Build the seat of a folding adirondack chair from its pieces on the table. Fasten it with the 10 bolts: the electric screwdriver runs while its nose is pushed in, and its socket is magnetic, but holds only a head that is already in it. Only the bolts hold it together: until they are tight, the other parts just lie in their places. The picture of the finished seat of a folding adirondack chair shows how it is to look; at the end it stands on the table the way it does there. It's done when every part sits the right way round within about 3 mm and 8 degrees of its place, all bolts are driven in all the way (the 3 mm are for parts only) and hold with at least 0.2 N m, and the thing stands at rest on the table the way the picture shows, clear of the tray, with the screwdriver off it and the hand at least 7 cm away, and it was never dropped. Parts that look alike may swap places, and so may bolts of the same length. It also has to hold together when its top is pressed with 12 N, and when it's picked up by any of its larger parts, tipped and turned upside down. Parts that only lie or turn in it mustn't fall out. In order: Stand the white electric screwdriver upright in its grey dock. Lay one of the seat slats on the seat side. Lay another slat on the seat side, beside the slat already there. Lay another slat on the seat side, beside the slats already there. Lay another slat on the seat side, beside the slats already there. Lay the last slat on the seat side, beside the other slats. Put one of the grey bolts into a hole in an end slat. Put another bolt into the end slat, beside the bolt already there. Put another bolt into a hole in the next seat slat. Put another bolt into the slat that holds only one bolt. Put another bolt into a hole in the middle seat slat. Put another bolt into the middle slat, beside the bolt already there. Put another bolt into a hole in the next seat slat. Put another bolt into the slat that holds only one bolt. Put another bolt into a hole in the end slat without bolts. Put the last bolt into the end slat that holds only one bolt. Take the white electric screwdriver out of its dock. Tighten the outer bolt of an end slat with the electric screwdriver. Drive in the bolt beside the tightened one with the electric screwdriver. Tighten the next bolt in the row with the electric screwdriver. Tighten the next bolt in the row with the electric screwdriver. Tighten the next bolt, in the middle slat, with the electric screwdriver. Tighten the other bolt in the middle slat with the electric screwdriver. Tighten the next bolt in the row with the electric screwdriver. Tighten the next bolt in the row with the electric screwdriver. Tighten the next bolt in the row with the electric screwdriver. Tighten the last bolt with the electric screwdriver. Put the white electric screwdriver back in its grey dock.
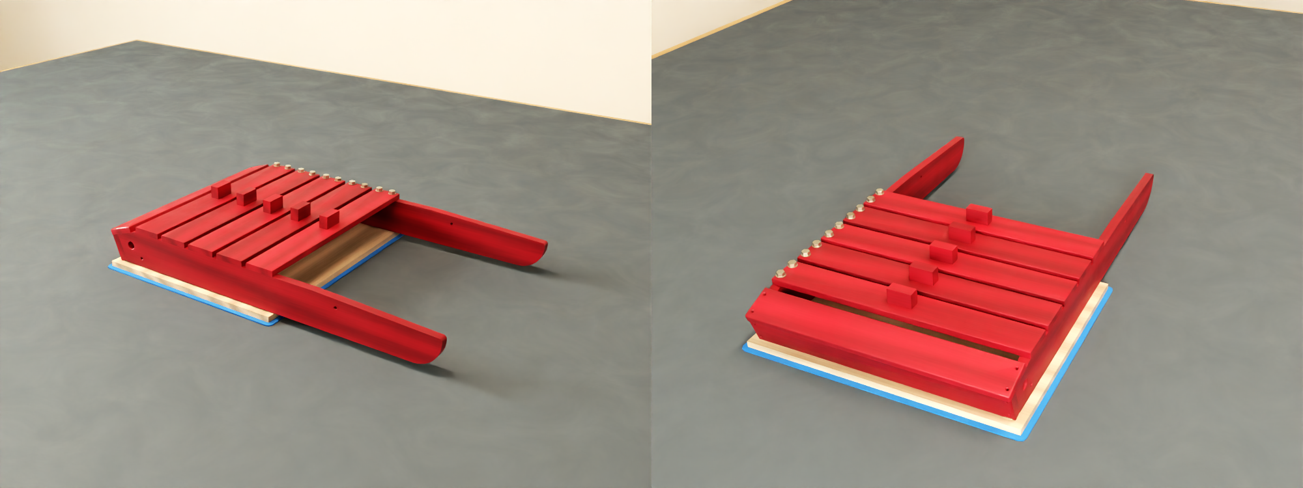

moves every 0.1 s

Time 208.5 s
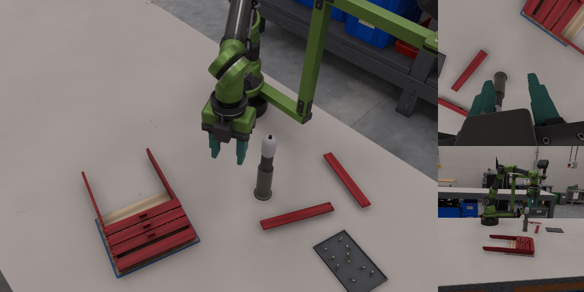C547 R506667399501600500408501540048e515603475

R550502505501525500500
R551502504500525500500e509498506
R551498504500524499500e504498504
R550494504500523499500e502500501
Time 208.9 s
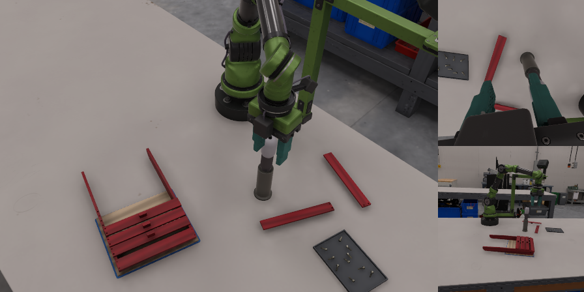C547 R528667401501600501428500570048e519602477

R546503504500522500500
R540519504500520500505e504503495
R536532504500517500500
R531538504500515500500e502505490
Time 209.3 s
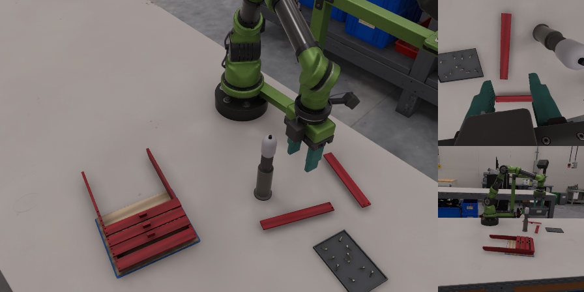C547 R545676403500600501450499587048e521603475

R529541504500514500500
R525542503499513500500e501508485
R521542502499509499497
R514541499500507499500e499512481
